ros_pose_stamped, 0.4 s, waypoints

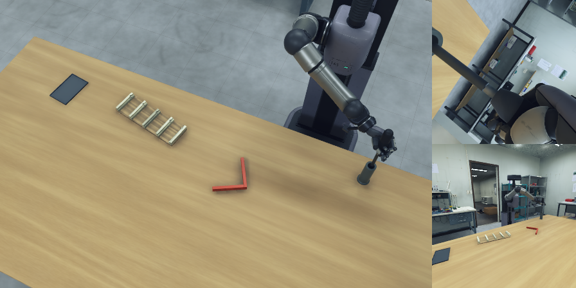R 481 258 230, 82 44 -37, -49 87 -6, 0, tips 11 39 100, 18 36 103, 4 29 97, -9 34 66. Base. Camera 1412 74 1552, -48 -23 -85, -42 91 -1
pose: {position: {x: 0.4814, y: 0.2583, z: 0.2304}, orientation: {x: -0.228, y: 0.795, z: 0.117, w: 0.549}}
gripper: {position: 0.0000}
thumb: {thumb_x: 0.0114, thumb_y: 0.0391, thumb_z: 0.1001}
index: {index_x: 0.0185, index_y: 0.0360, index_z: 0.1027}
middle: {middle_x: 0.0038, middle_y: 0.0286, middle_z: 0.0970}
ring: {ring_x: -0.0087, ring_y: 0.0338, ring_z: 0.0656}
base: {forward: 0.0000, left: 0.0000, turn_left: 0.000}

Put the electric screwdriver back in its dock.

pose: {position: {x: 0.4810, y: 0.2580, z: 0.2163}, orientation: {x: -0.229, y: 0.796, z: 0.117, w: 0.547}}
thumb: {thumb_x: 0.0134, thumb_y: 0.0557, thumb_z: 0.0924}
index: {index_x: 0.0122, index_y: 0.0184, index_z: 0.0910}
middle: {middle_x: 0.0031, middle_y: 0.0266, middle_z: 0.0960}
ring: {ring_x: -0.0084, ring_y: 0.0334, ring_z: 0.0553}
